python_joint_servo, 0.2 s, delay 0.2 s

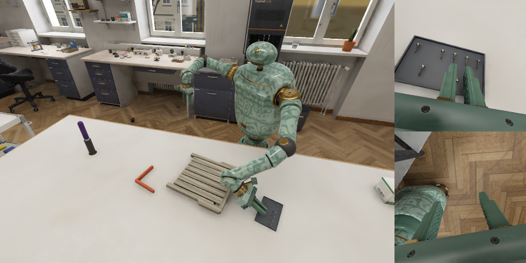R joints 133 80 -125 120 -119 101 -3, 412 -390 151, 0 0 -100, 17 -98 0, 58. L joints 80 44 -97 61 108 -144 20, 480 536 32, -44 73 -52, 85 53 1, 12. Torso joints 245. Base. Camera 977 821 823, -39 -71 -58, -88 47 0
right.servo_j([2.328, 1.401, -2.185, 2.097, -2.075, 1.763, -0.053])
right.gripper.move(0.058)
left.servo_j([1.404, 0.774, -1.691, 1.071, 1.880, -2.513, 0.351])
left.gripper.move(0.012)
torso.move(0.245)
base.move(0.000, 0.000, 0.000)

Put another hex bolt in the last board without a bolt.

right.servo_j([2.329, 1.402, -2.185, 2.098, -2.075, 1.764, -0.053])
left.servo_j([1.383, 0.643, -1.656, 0.749, 1.935, -2.490, 0.302])
